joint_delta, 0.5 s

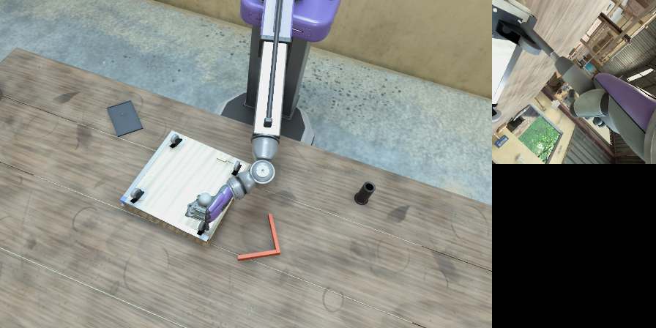R joints -15 76 280 -89 -55 3, 911 20 198, 21 -98 -5, 96 22 -20, 0, tips 35 65 102, 19 32 75, 6 29 74, -8 26 68, -19 27 69. Torso joints 690. Base. Camera 1275 283 1107, -51 -14 -85, -35 94 5

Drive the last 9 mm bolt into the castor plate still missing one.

R500499501502501502501t498502499i501500498m500500501r499503484l503500482
